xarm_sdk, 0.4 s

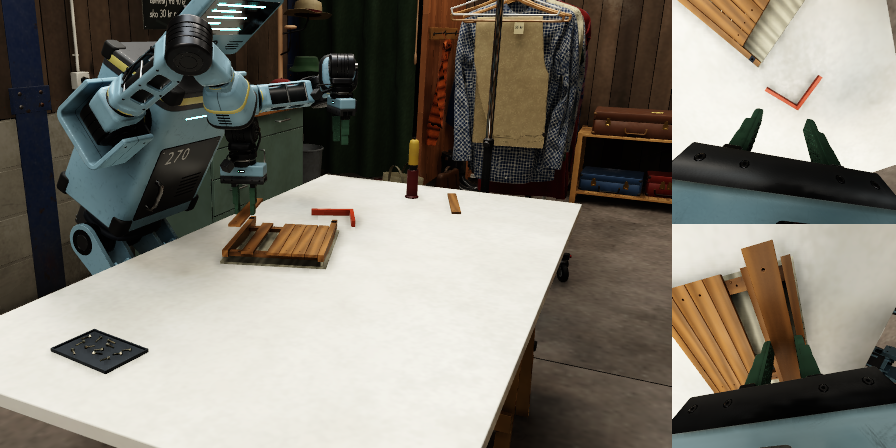R 326 -58 872, 1 1 -100, -95 -32 -1, 29. L 435 291 1016, 0 0 -100, -71 70 0, 57. Base. Camera 1224 -1442 1328, -40 87 -29, 91 42 2
right.set_servo_cartesian([326.3, -58.1, 872.2, -179.3, 0.7, -71.5])
right.set_gripper_position(227)
left.set_servo_cartesian([435.0, 291.0, 1015.7, -179.9, 0.0, -134.5])
left.set_gripper_position(444)
base.move(0.0, 0.0, 0.0)

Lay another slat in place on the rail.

right.set_servo_cartesian([322.5, -58.7, 858.0, -180.1, 0.0, -71.3])
right.set_gripper_position(180)
left.set_servo_cartesian([435.3, 290.0, 1016.2, -179.9, 0.0, -134.5])
base.move(0.1, -0.1, 0.0)
